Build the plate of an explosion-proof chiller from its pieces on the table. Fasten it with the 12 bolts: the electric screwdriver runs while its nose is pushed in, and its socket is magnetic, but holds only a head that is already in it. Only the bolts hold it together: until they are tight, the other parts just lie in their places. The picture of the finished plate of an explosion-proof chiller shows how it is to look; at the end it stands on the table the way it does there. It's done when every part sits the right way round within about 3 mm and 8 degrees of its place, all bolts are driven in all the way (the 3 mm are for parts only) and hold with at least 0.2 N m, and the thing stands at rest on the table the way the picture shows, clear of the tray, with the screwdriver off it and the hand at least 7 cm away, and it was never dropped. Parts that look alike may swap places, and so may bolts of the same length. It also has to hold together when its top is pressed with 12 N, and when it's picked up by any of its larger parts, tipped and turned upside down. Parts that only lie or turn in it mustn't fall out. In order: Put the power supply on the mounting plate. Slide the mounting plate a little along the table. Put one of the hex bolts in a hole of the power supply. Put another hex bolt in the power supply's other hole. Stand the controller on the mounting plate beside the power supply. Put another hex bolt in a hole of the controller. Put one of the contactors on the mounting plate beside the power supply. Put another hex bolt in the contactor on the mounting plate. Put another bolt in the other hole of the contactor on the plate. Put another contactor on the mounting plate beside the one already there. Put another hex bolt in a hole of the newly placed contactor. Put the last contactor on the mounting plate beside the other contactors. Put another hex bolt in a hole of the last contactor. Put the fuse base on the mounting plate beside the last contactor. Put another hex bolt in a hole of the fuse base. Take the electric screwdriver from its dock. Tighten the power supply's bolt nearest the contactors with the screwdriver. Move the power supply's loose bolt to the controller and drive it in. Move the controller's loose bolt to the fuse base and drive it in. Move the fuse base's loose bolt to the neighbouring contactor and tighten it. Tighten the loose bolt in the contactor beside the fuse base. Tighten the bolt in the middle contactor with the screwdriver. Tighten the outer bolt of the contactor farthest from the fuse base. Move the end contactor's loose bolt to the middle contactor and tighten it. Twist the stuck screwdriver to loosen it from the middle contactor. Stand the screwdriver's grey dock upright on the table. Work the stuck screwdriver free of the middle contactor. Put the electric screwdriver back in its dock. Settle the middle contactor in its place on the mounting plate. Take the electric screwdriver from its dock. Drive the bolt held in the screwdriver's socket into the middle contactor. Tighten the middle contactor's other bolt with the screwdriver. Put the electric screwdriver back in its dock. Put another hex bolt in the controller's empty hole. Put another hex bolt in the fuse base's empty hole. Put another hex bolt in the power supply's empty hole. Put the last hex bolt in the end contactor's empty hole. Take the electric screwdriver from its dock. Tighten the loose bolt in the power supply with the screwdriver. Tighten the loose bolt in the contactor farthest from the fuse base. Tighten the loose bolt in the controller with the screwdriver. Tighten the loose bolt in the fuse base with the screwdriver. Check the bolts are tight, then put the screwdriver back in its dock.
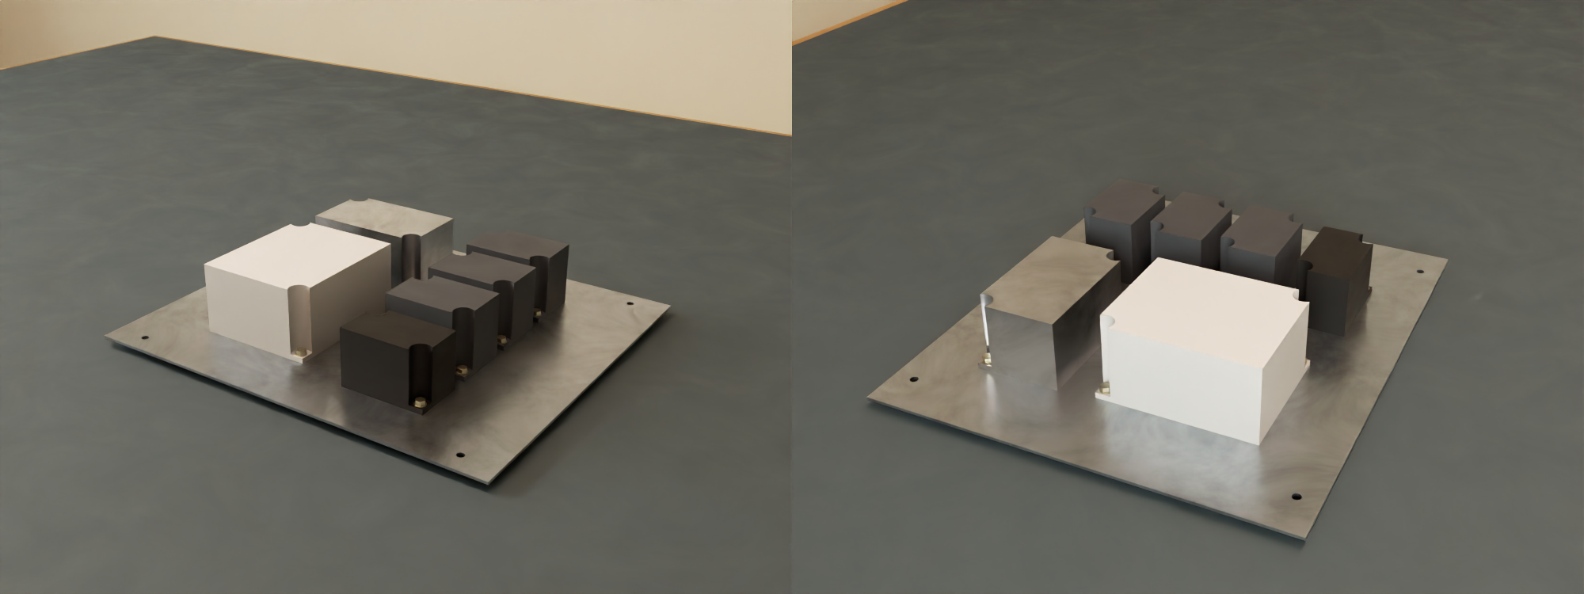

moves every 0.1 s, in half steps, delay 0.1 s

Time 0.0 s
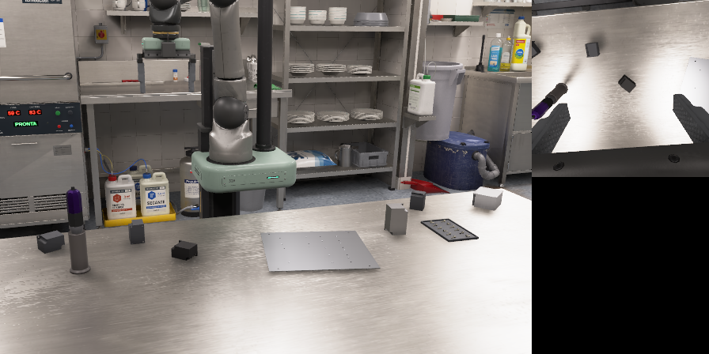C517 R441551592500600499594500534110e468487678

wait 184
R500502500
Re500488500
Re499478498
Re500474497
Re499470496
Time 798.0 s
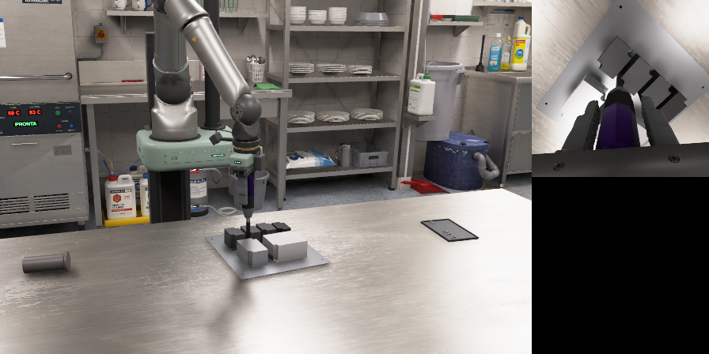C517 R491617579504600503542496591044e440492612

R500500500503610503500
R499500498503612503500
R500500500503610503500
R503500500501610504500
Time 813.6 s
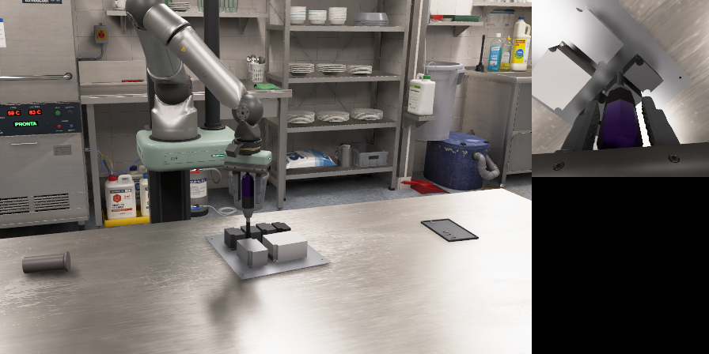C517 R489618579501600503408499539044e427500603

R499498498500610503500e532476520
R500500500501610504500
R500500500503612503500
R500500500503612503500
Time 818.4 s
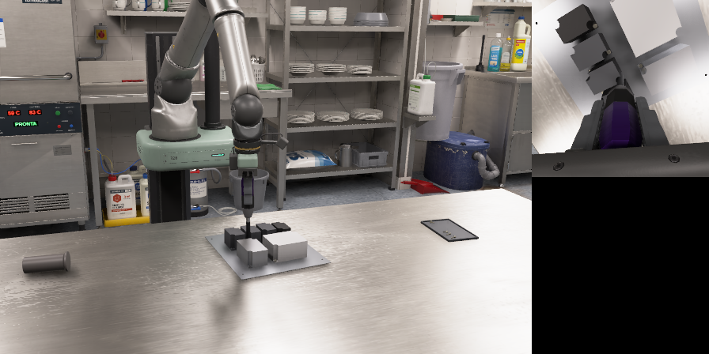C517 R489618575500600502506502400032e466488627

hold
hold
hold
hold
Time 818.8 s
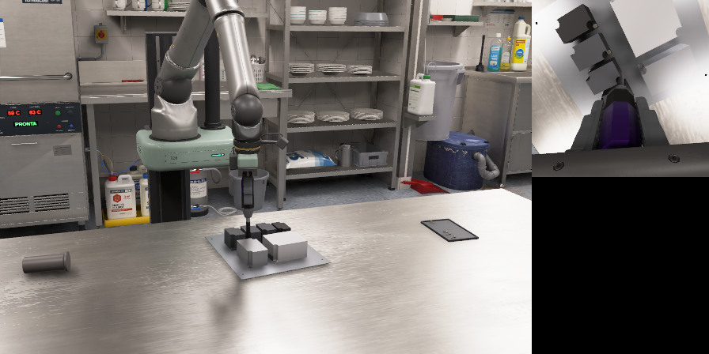C517 R489618575500600502506502400032e466488626

hold
hold
hold
hold
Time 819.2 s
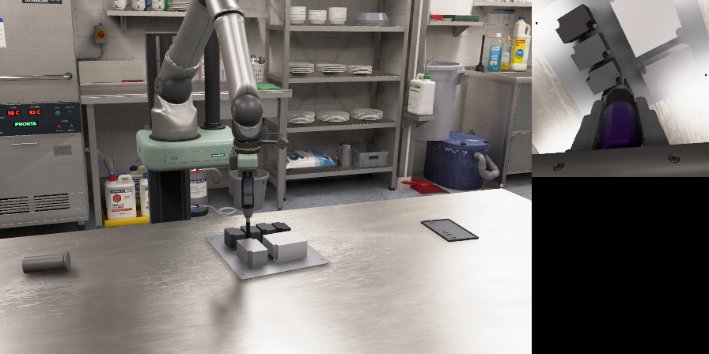C517 R489618575500600502506502400032e466488626

hold
hold
hold
hold
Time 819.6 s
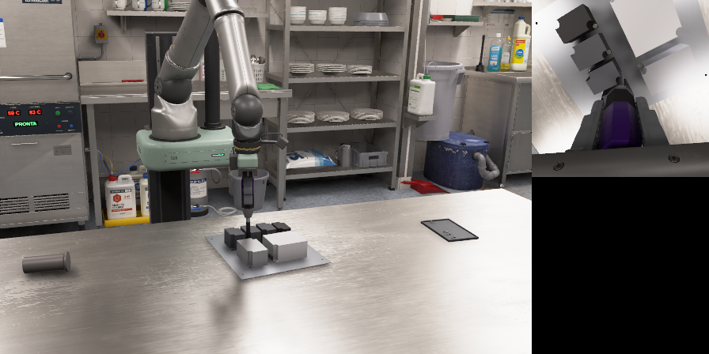C517 R489618575500600502506502400032e466488627

hold
hold
hold
hold
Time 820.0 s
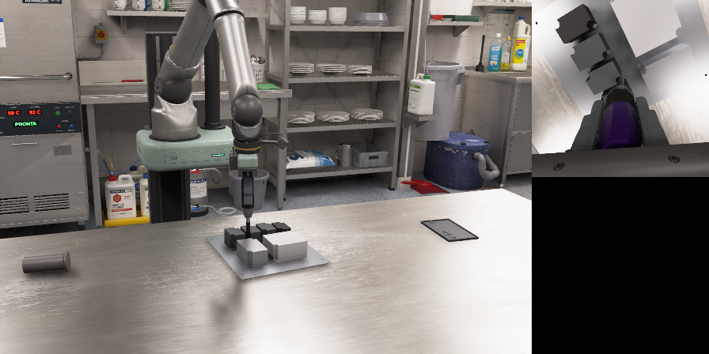C517 R489618575500600502506502400032e466488627

R500500503498494501500
R500500503499460498500
R500500503497416497500
R500500503497392497500
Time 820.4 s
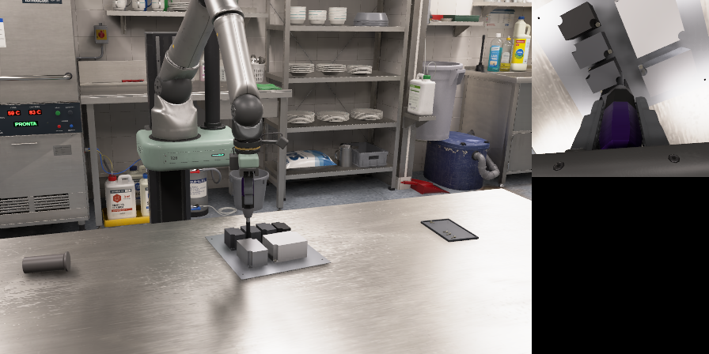C517 R489618575500600502518502402032e465488626

R500500503497386497500e458500478
R500500503497386497500
R498500501497386497500
R500500503497386497500
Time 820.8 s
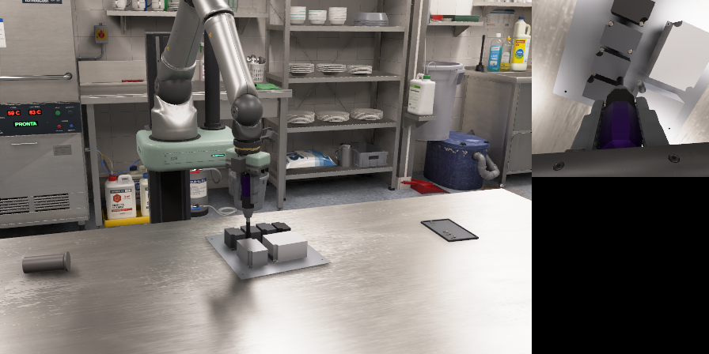C517 R491618575501600501585500447032e457488621

R500500503497386497500
R501500502497388497500
R501500502499388498500
R501502502499386498500
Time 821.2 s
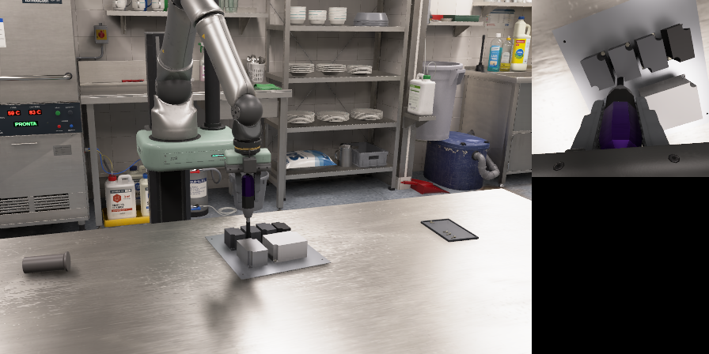C517 R492617577503600502595497530032e449489617

R501502502497386497500
R501502502497388497500e461514475
R501502502497388497500
R501500502497386497500
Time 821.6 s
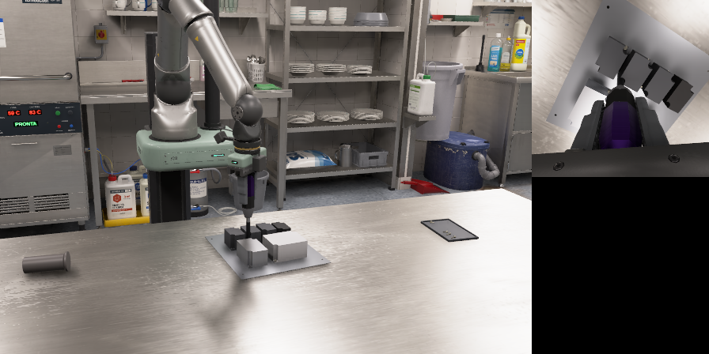C517 R492617579503600503540496591032e441492612

R501500502496386498500
R501500502496386498500
R501500502496386498500
R501500502496388498500e463524478
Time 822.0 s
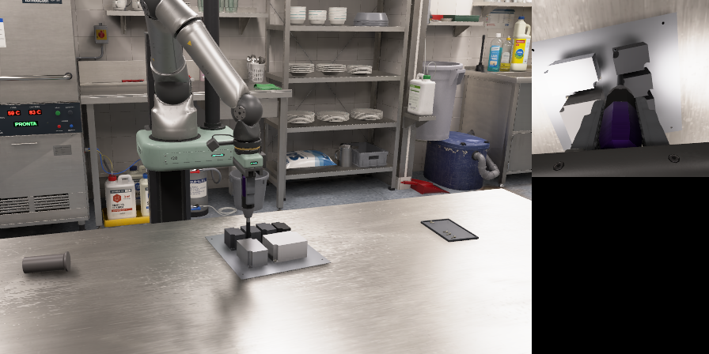C517 R490617579503600504457497590032e433496607

R501500502496388498500
R501500502496388498500
R501500502496390498500
R501500502496424498500
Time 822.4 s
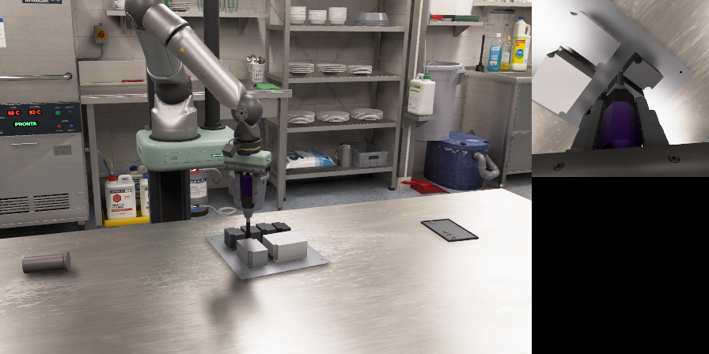C517 R488617579501600505404500527032e424502602

R501500502497470500500
hold
hold
hold
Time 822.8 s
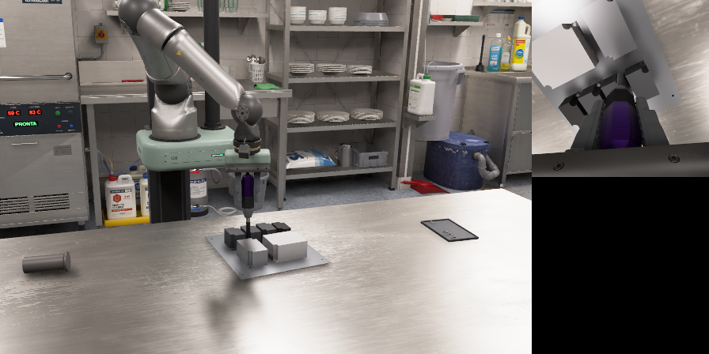C517 R488617578501600504400501494032e422505600

hold
hold
hold
hold
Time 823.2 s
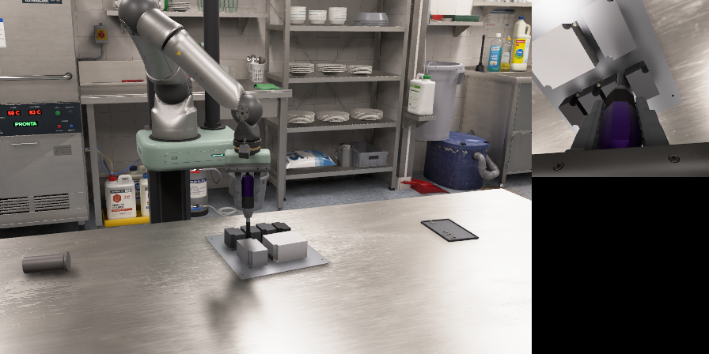C517 R488617578501600504400501494032e422505600

hold
hold
hold
hold
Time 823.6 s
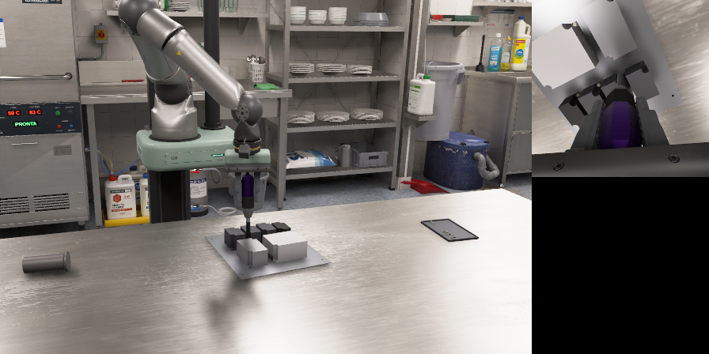C517 R488617578501600504400501494032e422505600

hold
hold
hold
hold
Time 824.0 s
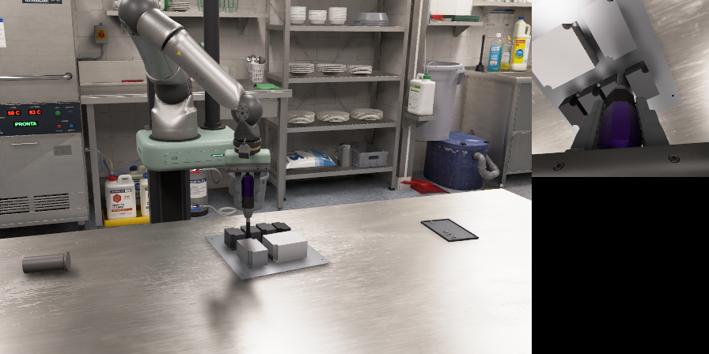C517 R488617578501600504400501494032e422505600

hold
hold
hold
hold
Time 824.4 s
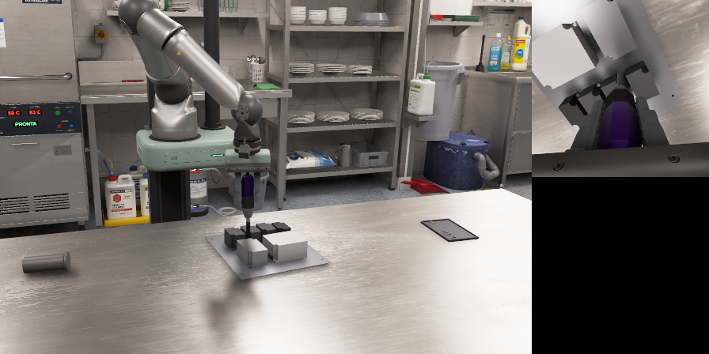C517 R488617578501600504400501494032e422505600

hold
hold
hold
hold
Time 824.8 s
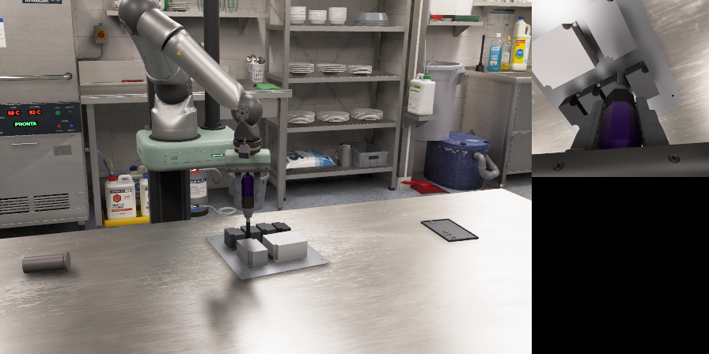C517 R488617578501600504400501494032e422505601

hold
hold
hold
hold
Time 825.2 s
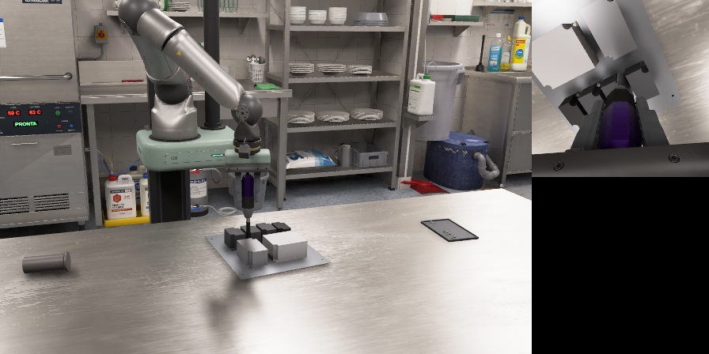C517 R488617578501600504400501494032e422505600

hold
hold
hold
hold
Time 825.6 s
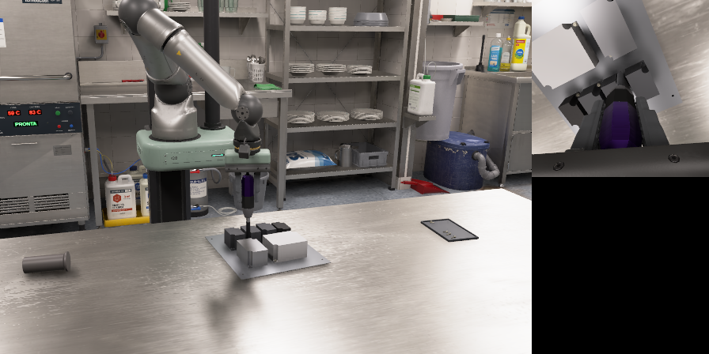C517 R488617578501600504400501494032e422505601

hold
hold
hold
hold
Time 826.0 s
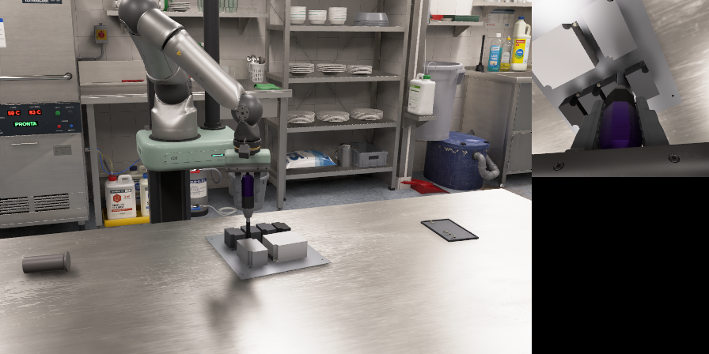C517 R488617578501600504400501494032e422505601

hold
hold
hold
hold
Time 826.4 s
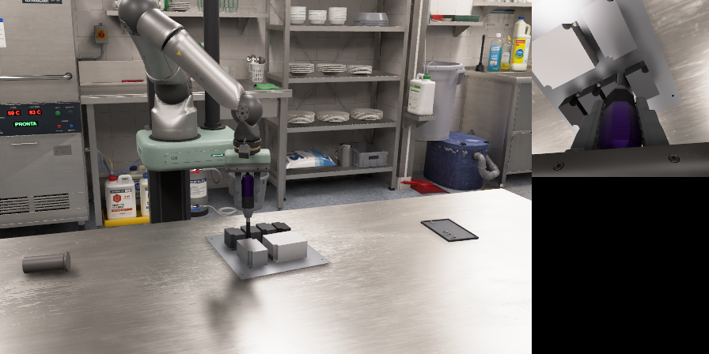C517 R488617578501600504400501494032e422505601

hold
hold
hold
hold
